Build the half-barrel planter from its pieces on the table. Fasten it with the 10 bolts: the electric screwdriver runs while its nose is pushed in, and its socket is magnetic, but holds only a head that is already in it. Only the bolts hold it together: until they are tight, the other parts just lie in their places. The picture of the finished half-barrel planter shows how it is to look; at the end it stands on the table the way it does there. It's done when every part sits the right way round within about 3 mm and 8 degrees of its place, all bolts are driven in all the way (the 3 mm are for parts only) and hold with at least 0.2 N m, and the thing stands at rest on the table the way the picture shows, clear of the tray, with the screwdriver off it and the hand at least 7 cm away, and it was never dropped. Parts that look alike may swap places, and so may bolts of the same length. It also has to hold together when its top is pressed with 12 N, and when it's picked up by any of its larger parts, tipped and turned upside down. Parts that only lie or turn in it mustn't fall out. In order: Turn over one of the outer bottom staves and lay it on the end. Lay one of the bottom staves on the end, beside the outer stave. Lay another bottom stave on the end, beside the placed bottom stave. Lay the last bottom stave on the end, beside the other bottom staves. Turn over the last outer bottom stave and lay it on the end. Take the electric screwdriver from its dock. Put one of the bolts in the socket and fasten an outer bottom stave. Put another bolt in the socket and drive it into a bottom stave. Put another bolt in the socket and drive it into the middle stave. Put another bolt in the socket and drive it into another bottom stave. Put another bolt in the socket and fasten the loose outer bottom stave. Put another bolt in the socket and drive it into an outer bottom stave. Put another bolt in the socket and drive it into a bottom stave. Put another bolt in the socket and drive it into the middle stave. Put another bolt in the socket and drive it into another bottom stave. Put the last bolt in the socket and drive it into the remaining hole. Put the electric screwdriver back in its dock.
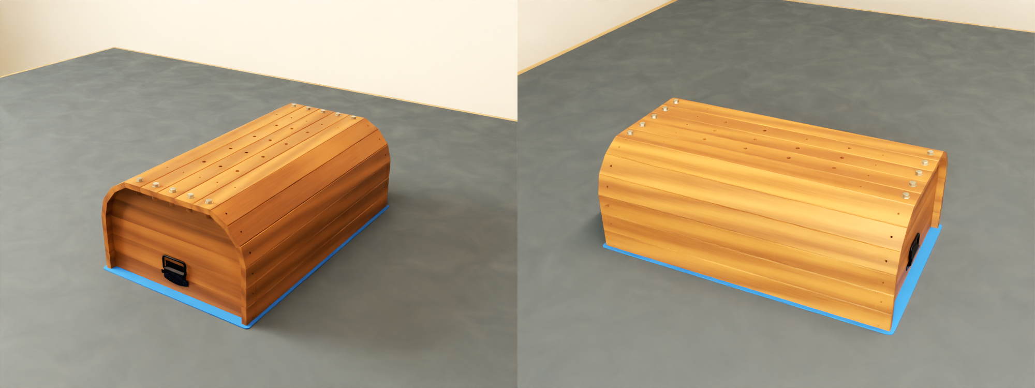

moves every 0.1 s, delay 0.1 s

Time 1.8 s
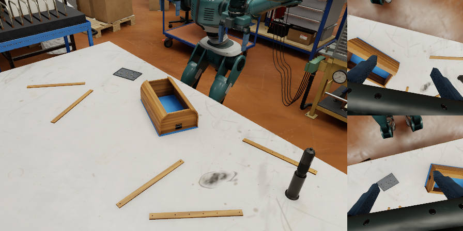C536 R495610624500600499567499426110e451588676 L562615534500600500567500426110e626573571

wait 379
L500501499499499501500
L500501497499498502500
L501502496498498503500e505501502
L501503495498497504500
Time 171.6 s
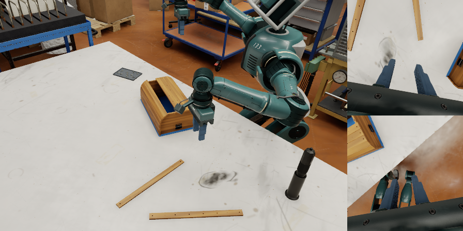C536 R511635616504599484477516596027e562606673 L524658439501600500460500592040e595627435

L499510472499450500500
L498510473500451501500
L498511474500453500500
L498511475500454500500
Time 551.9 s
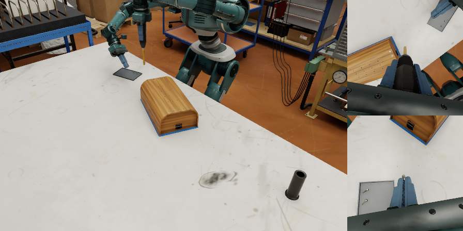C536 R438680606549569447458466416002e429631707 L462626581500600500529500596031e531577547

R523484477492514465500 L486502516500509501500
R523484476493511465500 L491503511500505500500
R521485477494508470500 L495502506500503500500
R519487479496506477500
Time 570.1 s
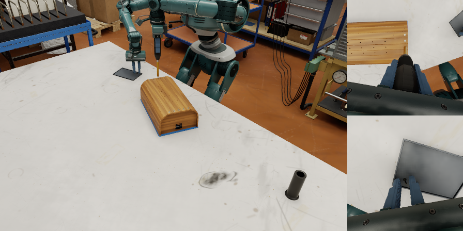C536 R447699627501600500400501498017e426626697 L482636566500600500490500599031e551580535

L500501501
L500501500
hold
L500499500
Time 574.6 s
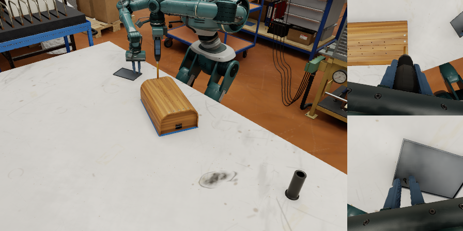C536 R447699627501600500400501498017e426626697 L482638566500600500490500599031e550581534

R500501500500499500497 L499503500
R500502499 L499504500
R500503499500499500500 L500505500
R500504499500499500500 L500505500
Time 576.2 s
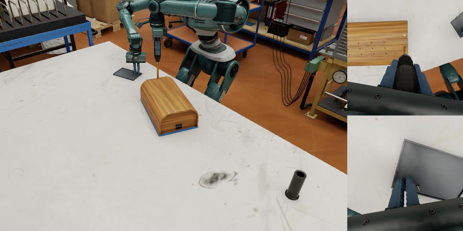C536 R447702627500600500400500496006e426627697 L482639566500600499490501599031e550582534

hold
L500504500
hold
L500504500
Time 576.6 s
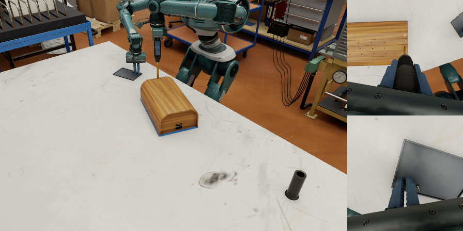C536 R447701627500600500400500496006e426627697 L482639566500600499490501599031e550582534

hold
R500500499500503500500
R499499498500507500500
R498499497500516500500 L500504500
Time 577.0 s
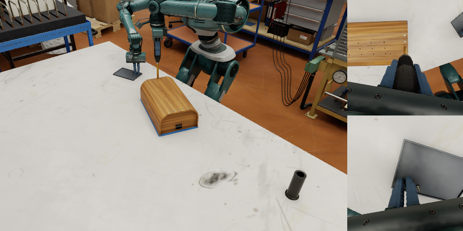C536 R447701627500600500400500498006e426627697 L482639566500600499490501599031e550582534

R497499495500526500500
R498501496500524500500
R499501498500513500500
R500501499500505500500
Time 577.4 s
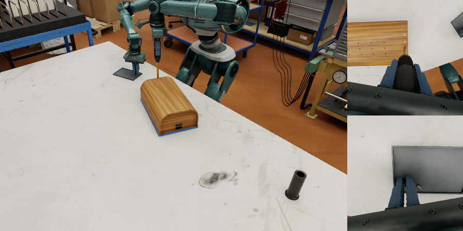C536 R447701625500600500404500526006e426628696 L482640566500600499490501599031e550582534

R500500499500501500514
R500500500500500500506
hold
L500504500
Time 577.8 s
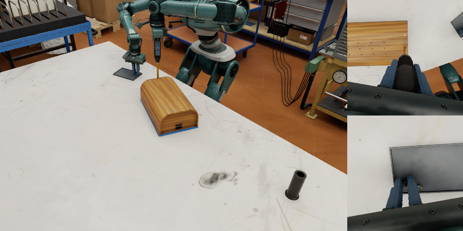C536 R447701625500600500405500530012e426629696 L482640566500600499490501599031e550582534

hold
hold
hold
R499499500
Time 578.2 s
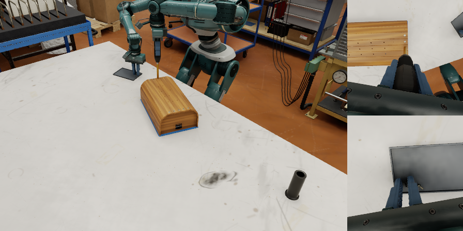C536 R447701625500600500405500530012e426628696 L482640566500600499490501599031e550582534

R499497500500500500497
R500495501500500500506
R501494503
R502496505500501500500 L500504500
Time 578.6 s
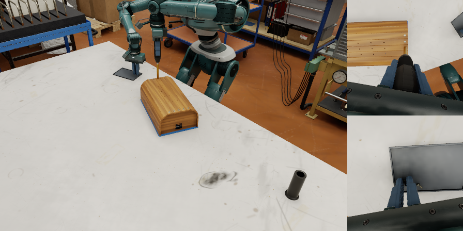C536 R446700626500600500405500530008e426628696 L482640566500600499490501599031e550582534

R502498507501502500500
R502500506
hold
R500501501
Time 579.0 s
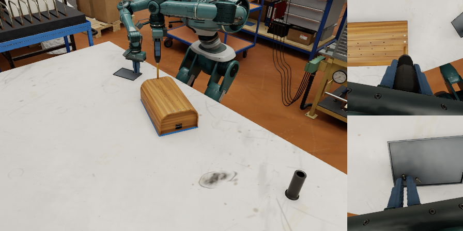C536 R447699628500600501405500532008e426627698 L482640566500600499490501599031e550582534

hold
hold
hold
hold
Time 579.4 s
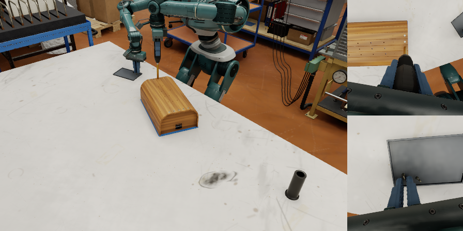C536 R447699628500600501405500532008e426627698 L482640566500600499490501599031e550582534

hold
hold
hold
hold
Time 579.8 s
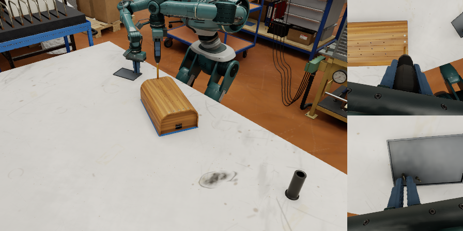C536 R447699628500600501405500532008e426627698 L482640566500600499490501599031e550582534

hold
L500501500
L500499500
L500499500
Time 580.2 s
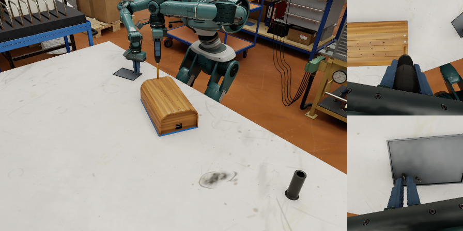C536 R447699628500600501405500532008e426627698 L482640566500600499490501599031e550582534

hold
hold
hold
hold
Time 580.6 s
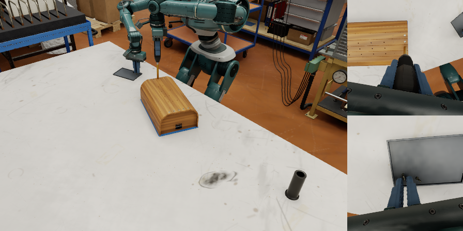C536 R447699628500600501405500532008e426627698 L482639566500600499490501599031e550582534

hold
hold
hold
hold
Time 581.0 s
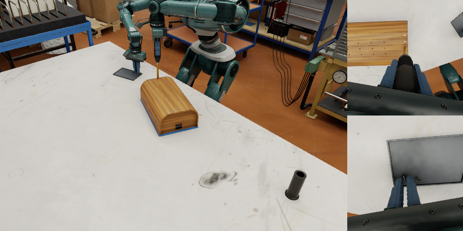C536 R447699628500600501405500532008e426627698 L482639566500600499490501599031e550582534

hold
hold
hold
hold
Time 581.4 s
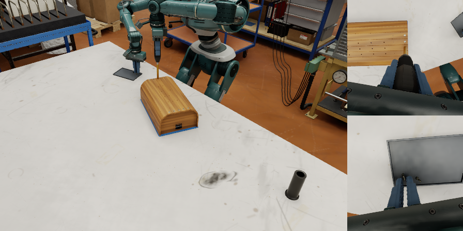C536 R447699628500600501405500532008e426627698 L482639566500600499490501599031e550582534

hold
hold
hold
hold
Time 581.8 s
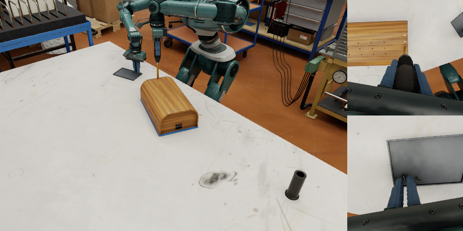C536 R447699628500600501405500532008e426627698 L482639566500600499490501599031e550582534

hold
hold
hold
hold
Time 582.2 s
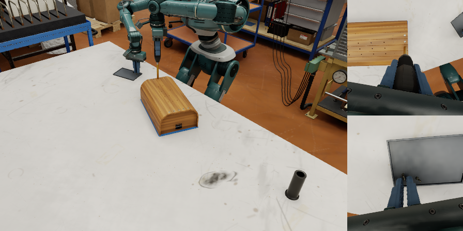C536 R447699628500600501405500532008e426627698 L482639566500600499490501599031e550582534

hold
hold
hold
hold
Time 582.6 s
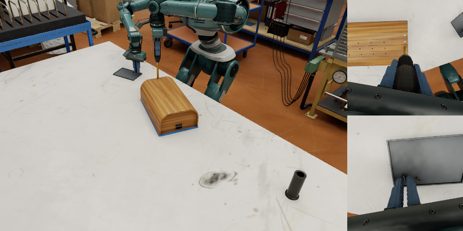C536 R447699628500600501405500532008e426627698 L482639566500600499490501599031e550582534

hold
hold
hold
hold
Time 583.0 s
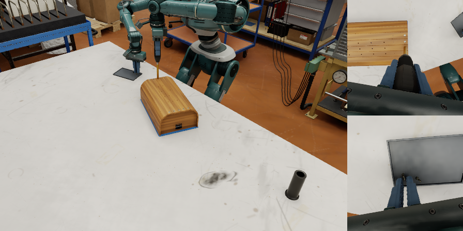C536 R447699628500600501405500532008e426627698 L482639566500600499490501599031e550582534

R500501500
R500503500
R500505501e499499499
R501505501
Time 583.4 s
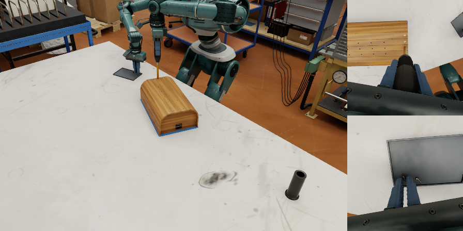C536 R447699628500600501405500532008e426628698 L482639566500600499490501599031e550582534

R501504500
hold
R500501500
hold
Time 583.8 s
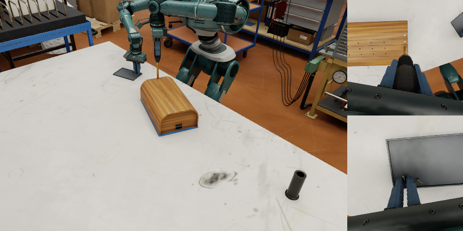C536 R448701628500600501405500532008e426628698 L482639566500600499490501599031e550582534

R500500500500500500497
hold
hold
R500500500500500500497
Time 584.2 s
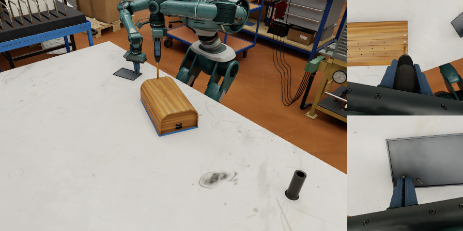C536 R448701628500600501405500532002e426628698 L482639566500600499490501599031e550582534

hold
hold
R500500500500500500505
hold
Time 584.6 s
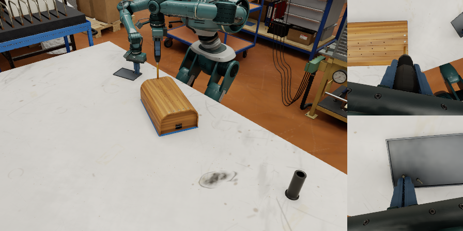C536 R448701628500600501405500532001e426628698 L482639566500600499490501599031e550582534

hold
hold
hold
hold
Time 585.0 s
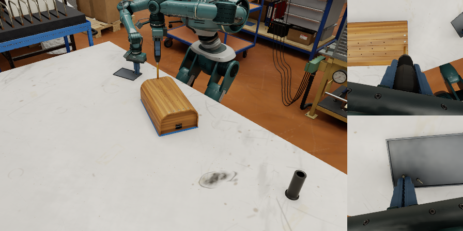C536 R448701628500600501405500532002e426628698 L482639566500600499490501599031e550582534

hold
hold
hold
hold
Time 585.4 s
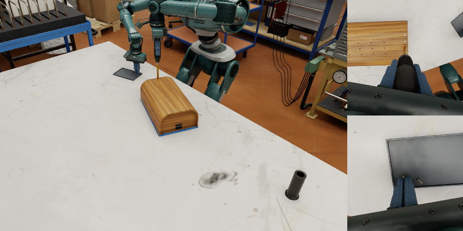C536 R448701628500600501405500532002e426628698 L482639566500600499490501599031e550582534

hold
hold
hold
R499499500 L500500500
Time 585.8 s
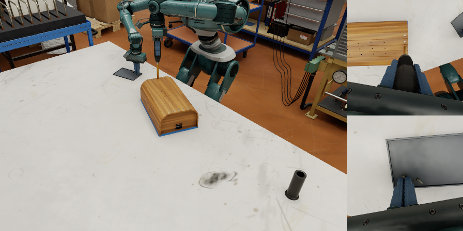C536 R448701628500600501405500532002e426628698 L482639566500600499490501599031e550582534

R499498499
R500494499 L500499500
R501489498499499499500 L500498500
R501485496497497498500 L500496501
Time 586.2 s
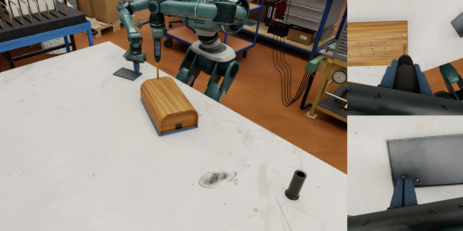C536 R447701628500600501405500532002e426627698 L482639566500600499490501599031e550582534

R501484493494495496500 L500494501
R501482489490491493500 L499489502
R502481485486487490500 L497487503500502500500
R503481480480483487500 L492484507500505500500e492490507
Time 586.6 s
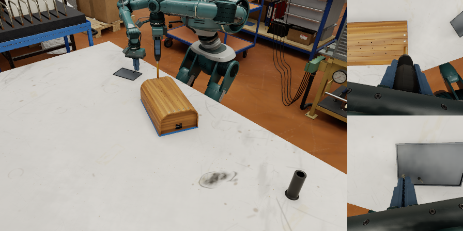C536 R448693625506600493403508524002e426624701 L482637567500600500490500599031e550581535

R504482477476480486500 L486482511500508500500
R504482475473480487500 L477480518500513500500
R503484475471481488500 L470481524500519500500
R502485474470483490500 L464485529500522500500
